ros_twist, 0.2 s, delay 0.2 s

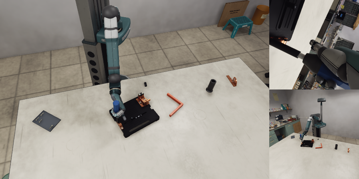R 310 -706 136, -28 -87 -40, 95 -30 0, 0, tips 67 95 79, 21 32 80, 5 27 66. Base. Camera 589 -1201 1047, -18 62 -76, 96 29 0

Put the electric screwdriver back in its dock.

twist: {linear: {x: 0.001, y: 0.000, z: 0.069}, angular: {x: 0.00, y: 0.00, z: 0.00}}
gripper: {position: 0.000}
thumb: {thumb_x: 0.000, thumb_y: 0.000, thumb_z: 0.000}
index: {index_x: 0.000, index_y: 0.000, index_z: 0.000}
middle: {middle_x: 0.000, middle_y: 0.000, middle_z: 0.000}
cmd_vel: {linear: {x: 0.000, y: 0.000}, angular: {z: 0.00}}
